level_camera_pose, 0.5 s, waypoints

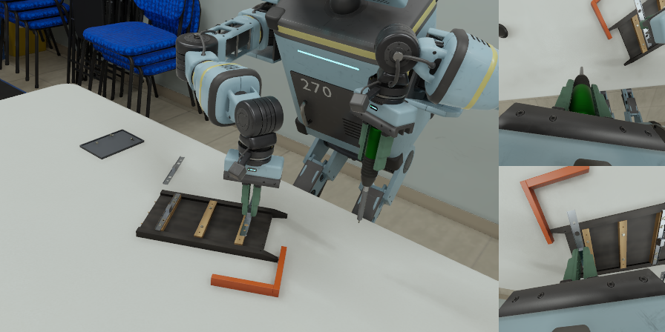R 49 608 878, 0 100 0, -98 0 18, 7. L 263 448 835, 0 100 0, -53 0 85, 31. Base. Camera 1461, 4 50 87, 100 -8 0
R512652469500600500402500518007 L566612459500600500447500585031 B500500500

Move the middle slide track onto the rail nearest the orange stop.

R511662479500600498402500518005 L566612459500600500447500585000
